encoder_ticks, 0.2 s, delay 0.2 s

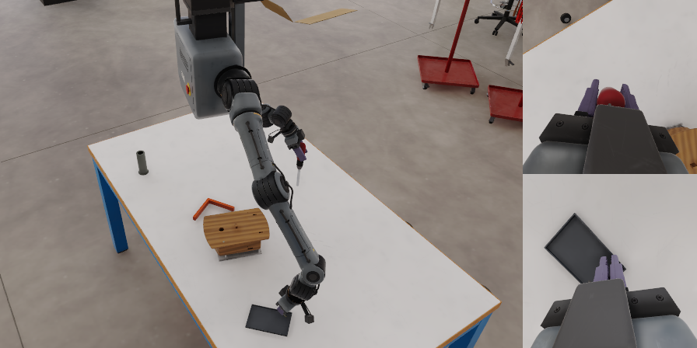R joints -9 67 -45 45 -52 27 -60, 69 -643 797, -15 32 -93, 91 42 0, 8. L joints 13 13 -66 110 18 -81 22, 371 -73 989, 44 -22 -87, -47 -88 -2, 39. Torso joints 592. Base. Camera -382 -1583 2277, 27 72 -64, 94 -33 3
1946,2815,1536,2564,1452,2350,1360,8,2196,2191,1294,3304,2257,1122,2299,39,592,0,0,2048

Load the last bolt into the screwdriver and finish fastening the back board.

2024,2764,1466,2463,1441,2372,1324,9,2197,2192,1293,3305,2258,1121,2299,0,592,0,0,2048
